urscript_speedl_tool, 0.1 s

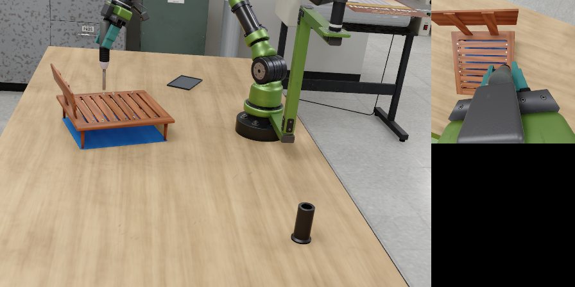R -306 495 1844, -36 90 -27, -60 0 80, 36. Camera 748, 4 40 92, 100 -10 0

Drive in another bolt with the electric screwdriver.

speedl(in_tool([-0.014, 0.001, 0.026, 0.00, 0.00, 0.00]), a=5)
rq_move(183)
